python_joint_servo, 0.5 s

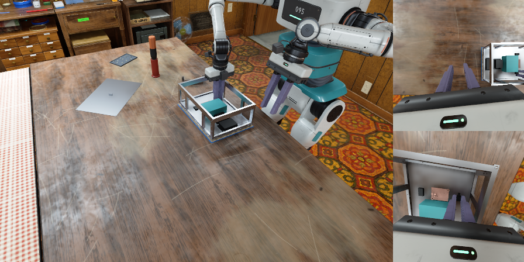R joints 99 17 -122 91 -81 60 156, 463 -81 798, 0 0 -100, -100 -5 0, 14. L joints 111 63 -101 111 -91 81 58, 495 299 999, 31 -1 -95, 17 -98 6, 32. Torso joints 343. Base. Camera 1038 854 1522, -34 -68 -65, -90 44 0
right.servo_j([1.723, 0.302, -2.138, 1.582, -1.409, 1.053, 2.718])
right.gripper.move(0.014)
left.servo_j([1.945, 1.096, -1.771, 1.933, -1.591, 1.419, 1.016])
left.gripper.move(0.032)
torso.move(0.343)
base.move(0.000, 0.000, 0.000)

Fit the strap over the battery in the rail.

right.servo_j([1.717, 0.300, -2.140, 1.578, -1.412, 1.050, 2.716])
right.gripper.move(0.025)
